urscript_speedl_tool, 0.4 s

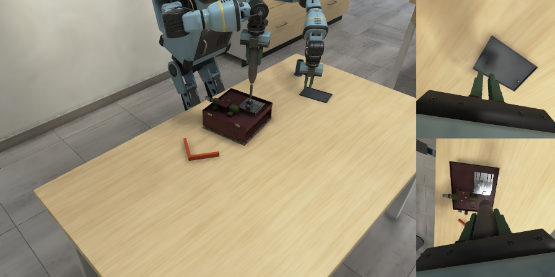R 183 664 1345, 0 100 0, 96 0 -27, 36. L 514 951 1637, 0 100 0, 97 1 -25, 13. Base. Camera 1768, 0 62 78, 100 0 0

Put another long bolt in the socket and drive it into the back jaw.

speedl(in_tool([-0.001, 0.001, 0.018, 0.00, 0.00, 0.00]), a=5) # right
rq_move(255) # right
speedl(in_tool([0.008, 0.001, 0.061, 0.00, 0.00, 0.00]), a=5) # left
rq_move(233) # left
set_base([0.000, 0.000, 0.000])
